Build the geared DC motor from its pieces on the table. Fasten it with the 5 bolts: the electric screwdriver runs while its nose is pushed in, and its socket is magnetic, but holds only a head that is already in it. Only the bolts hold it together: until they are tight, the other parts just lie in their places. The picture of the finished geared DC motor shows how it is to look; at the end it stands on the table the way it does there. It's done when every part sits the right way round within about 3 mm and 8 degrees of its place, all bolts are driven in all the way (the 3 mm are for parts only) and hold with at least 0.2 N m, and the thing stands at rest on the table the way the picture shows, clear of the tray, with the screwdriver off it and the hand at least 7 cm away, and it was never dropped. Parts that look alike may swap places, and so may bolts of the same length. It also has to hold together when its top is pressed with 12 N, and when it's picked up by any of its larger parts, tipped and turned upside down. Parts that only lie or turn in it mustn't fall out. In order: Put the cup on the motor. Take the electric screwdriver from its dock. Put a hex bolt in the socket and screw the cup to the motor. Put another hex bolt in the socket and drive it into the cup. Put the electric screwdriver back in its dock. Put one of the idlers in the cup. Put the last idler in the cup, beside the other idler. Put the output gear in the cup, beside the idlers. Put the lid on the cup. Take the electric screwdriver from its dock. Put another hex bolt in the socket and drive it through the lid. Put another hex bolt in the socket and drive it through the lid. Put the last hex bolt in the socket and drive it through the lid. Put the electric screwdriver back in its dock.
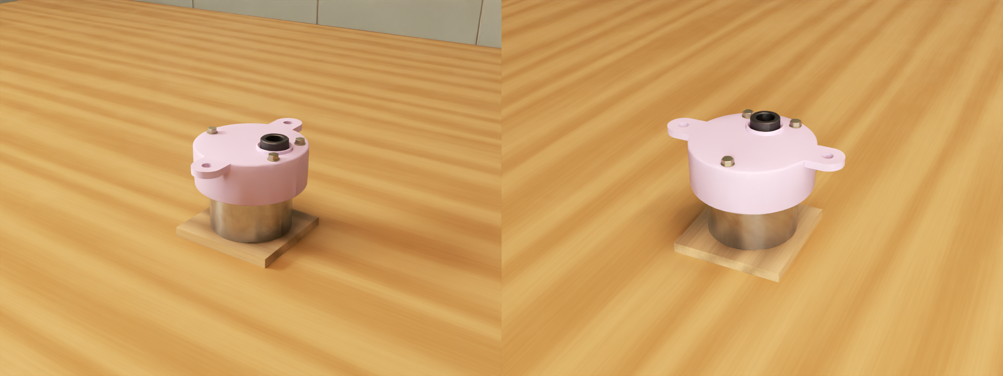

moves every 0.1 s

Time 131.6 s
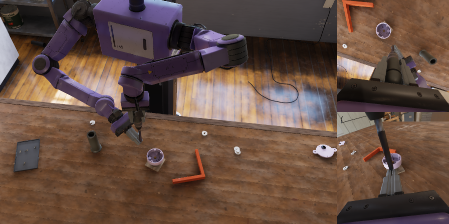C552 R470775425568537437433499426002e362740505 L469734425502600498400502495031e550667446

L503500500500524500500
L502500502499525500500e504511496
L501500503499525500500
L499500503499525499500
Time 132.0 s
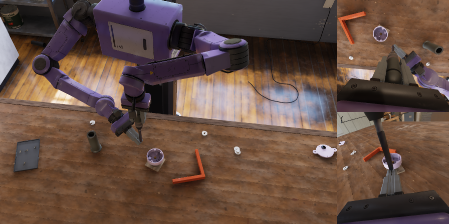C552 R470775425568538437433499426001e362740505 L470734425501600497402501522031e552670445

L498500501500525499500
L498500499500525499500
L499500498501525500500
L501500498500524501500
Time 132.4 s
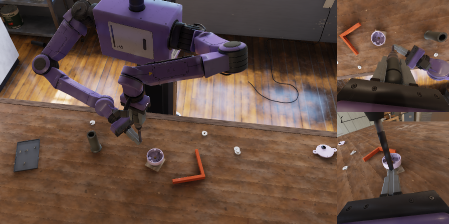C552 R470775425568538437433499426000e362740505 L469734425501600497413502548031e551672444

L502500499501524500500
L502500500500524500500
R500499501 L501500501500525500500
L500500502500525500500
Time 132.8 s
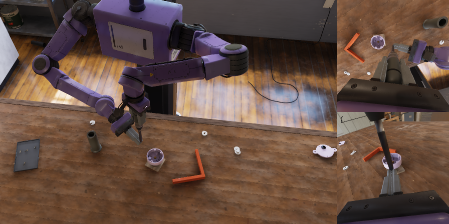C552 R470775425568538437433499426000e362740505 L470734425500600498429502570031e552674443

L500500502500525500500e502510496
L499500501500525500500
L500500500500524501500
L499499500501525501500
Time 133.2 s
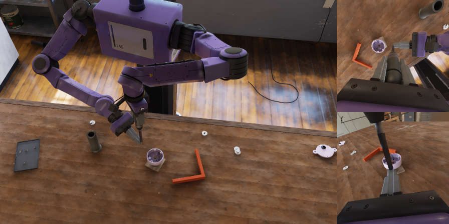C552 R470775425568537437433499426000e362739505 L470735425500600497451503587031e552677442

L499499500501525502500
L500499501500495500500
R500500500
hold
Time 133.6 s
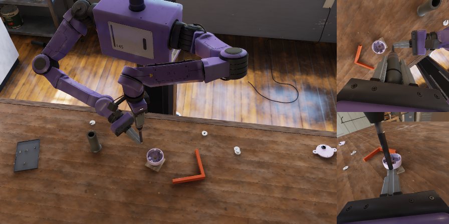C552 R470775425568537437433499426000e362739505 L470735425500600497452503588031e552677442

hold
hold
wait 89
L500497500
L500495500
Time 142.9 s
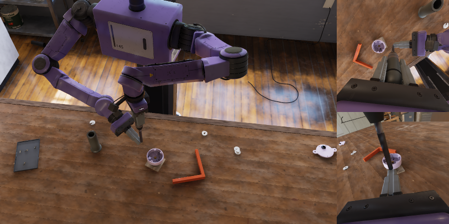C552 R470775425568537437433499426000e362739505 L470735426500600497450503587031e552677442

L500491500
L500489501
L500489501
L500491501
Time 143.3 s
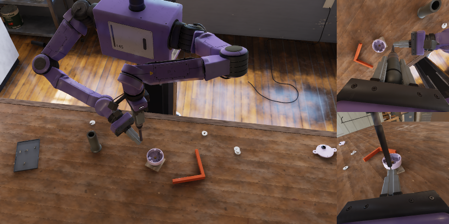C552 R470775425568537437433499426000e362739505 L470732426500600497450503587031e552675443

L500494500
hold
hold
hold
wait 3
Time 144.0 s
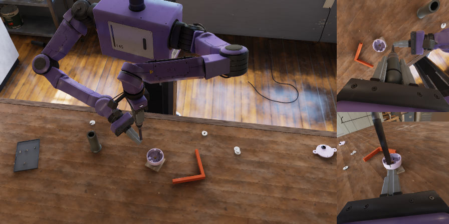C552 R470775425568537437433499426000e362739505 L470731426500600497450503587031e552675443

hold
hold
hold
hold
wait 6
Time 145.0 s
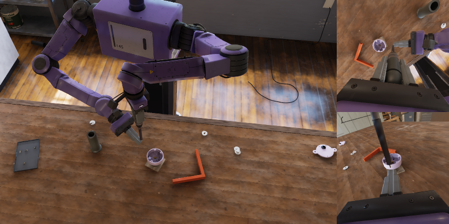C552 R470775425568537437433499426000e362739505 L470731426500600497450503587031e552675443

hold
hold
hold
hold
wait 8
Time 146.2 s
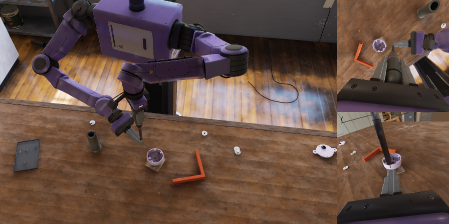C552 R470775425568537437433499426000e362739505 L470731426500600497450503587031e552675443

hold
hold
hold
hold
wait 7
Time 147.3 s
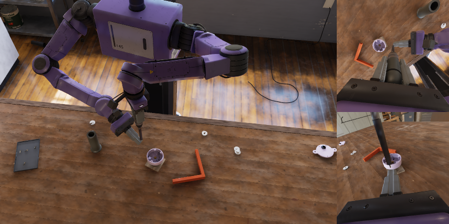C552 R470775425568537437433499426000e362739505 L470731426500600497450503587031e552675443

R501500500500500500540 L501499499500499500500
R503500498500500500540 L503500497500497500500
R507502494500500500540e509507498 L507502493500493500500
R513504490500500500540 L512505488500489500500
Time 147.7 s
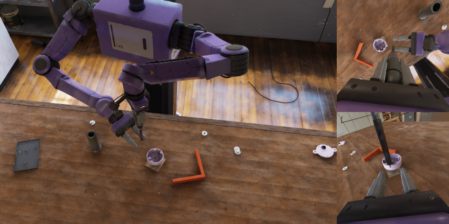C552 R471775424568537437433499426055e363740505 L471731424500600497447502585031e552675443

R518506486499500499540e521516495 L517508484500485501500e513509503
R521507483499500499519e525516492 L521510480500482501500
R522508482 L521511480500481501500
R522508481 L519512482500482500500
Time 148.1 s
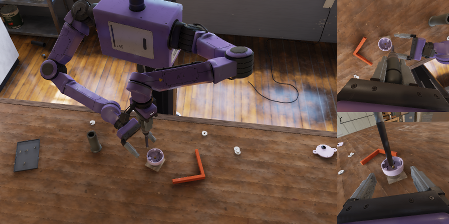C552 R478778418569536437433499426089e370744502 L477735418499600497431502573031e557678444

R520508483 L514514486500486500500
R519508484 L509514491500491500500
R516507486 L505512495
R515507487 L503509498
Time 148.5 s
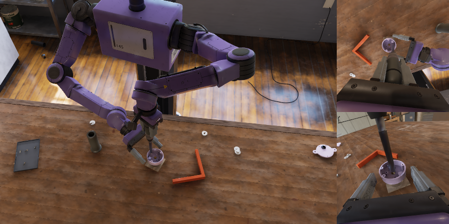C552 R484780413569536437433499426089e378745498 L480739415500600497424502565031e559680445

R512505490 L501505500
R509504493
R505503496
hold
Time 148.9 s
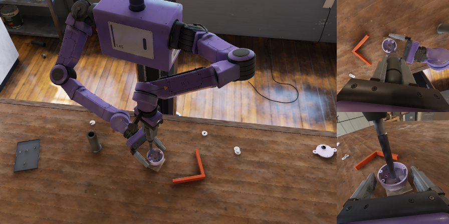C552 R487782411569536437433499426089e382745496 L480740415500600497424502565031e559681445

hold
hold
R500499500
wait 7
R500500500500500500493
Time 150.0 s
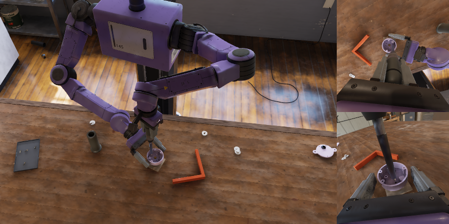C552 R487782410569536437433499426089e382745495 L480740415500600497424502565031e559681445

hold
R500499499500500500493
hold
R500499500500500500493
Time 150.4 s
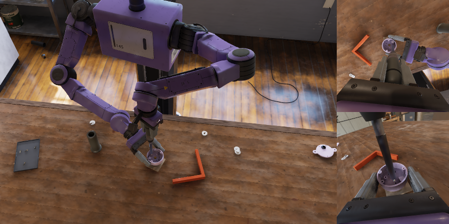C552 R487782410569536437433499426068e382745495 L480740415500600497424502565031e559681445

hold
R500500500500500500493
hold
R500500500500500500493
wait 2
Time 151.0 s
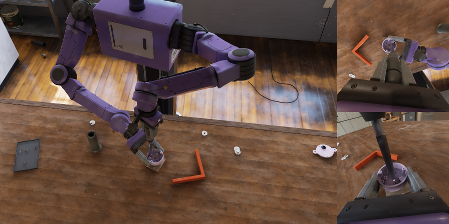C552 R487782410569536437433499426068e382745495 L480740415500600497424502565031e559681445

hold
hold
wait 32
L500500500
L500502500
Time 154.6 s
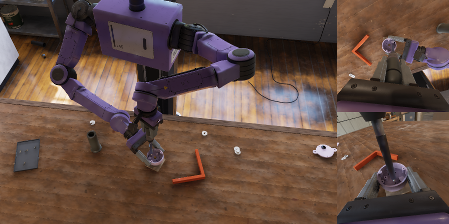C552 R487782410569536437433499426068e382745495 L480740415500600497424502565031e559681445

L500504499
L500505499
L500505499
L500504500
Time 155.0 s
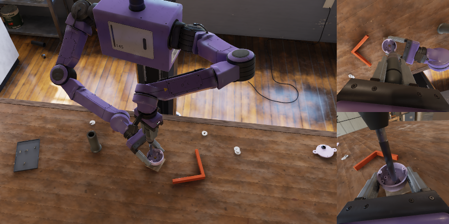C552 R487782410569536437433499426068e382745495 L480742414500600497424502565031e559681444

L500503500
hold
L500501500
hold
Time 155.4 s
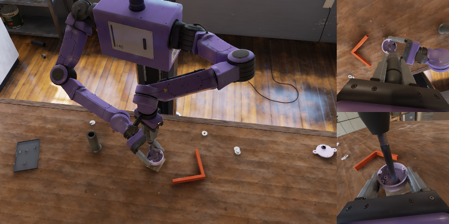C552 R487782410569536437433499426068e382745495 L480743414500600497424502565031e559682444

L501500500
hold
L501500501
L500500502
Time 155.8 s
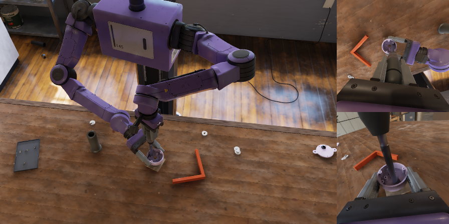C552 R487782410569536437433499426068e382745495 L481743414499600497424501565031e560682444

L499500501
L498499500
L499499499
L500499498
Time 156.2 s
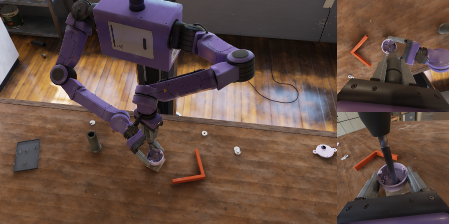C552 R487782410569536437433499426068e382745495 L480744414500600497424502565031e559682444

L502500499
L502500500
L501500501
L500500501
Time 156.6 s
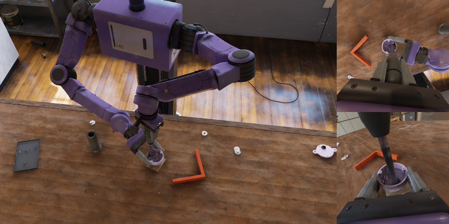C552 R487782410569536437433499426068e382745495 L481744414499600497424501565031e560682444

L500501501
L500501500
L500501500
hold
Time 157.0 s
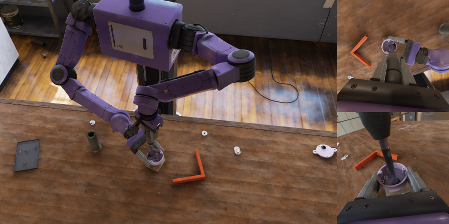C552 R487782410569536437433499426068e382745495 L481744414499600497424501565031e560682444

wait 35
L500500500
L500503500
L500506500
L500508500
L500511500
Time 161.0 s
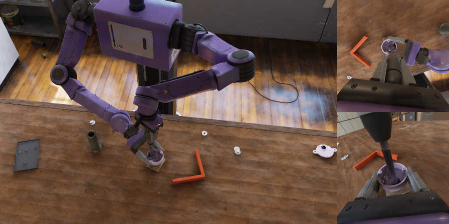C552 R487782410569536437433499426068e382745495 L480745414499600497424501565031e559682444

L500512500
hold
L501509500
hold
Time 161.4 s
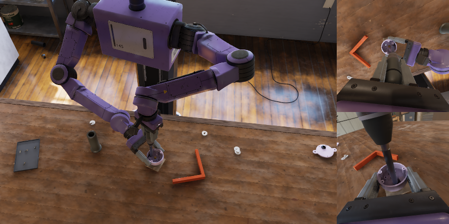C552 R487782410568536437433499426068e383745495 L480746415500600497424502565031e559682444

hold
L501508500
hold
hold
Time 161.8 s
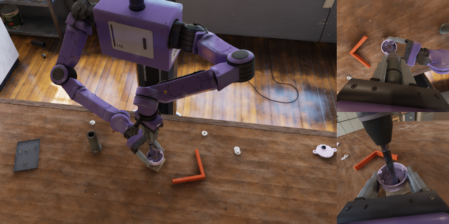C552 R487782410568536437433499426068e382745495 L480746415499600497424502565031e559683444

hold
hold
L501508500
hold
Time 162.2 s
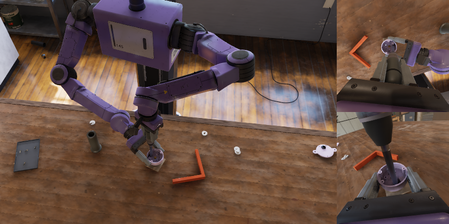C552 R487782410568536437433499426068e382745495 L480746415500600497424502565031e559683444

hold
L500508499
L500509499
hold
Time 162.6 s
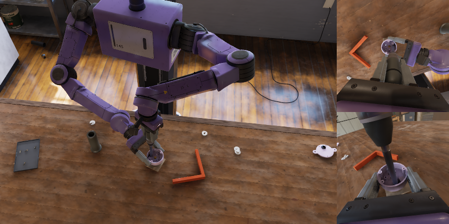C552 R487782410568536437433499426068e382745495 L480746414500600497424502565031e559683444

L501508500
L501508500
hold
hold
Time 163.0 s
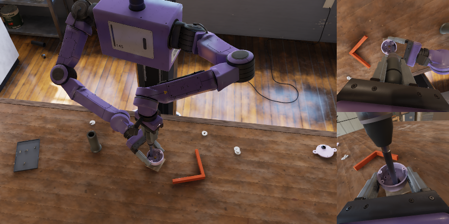C552 R487782410568536437433499426068e382745495 L480746415500600497424502565031e559683444

hold
L501508500
hold
L501509500
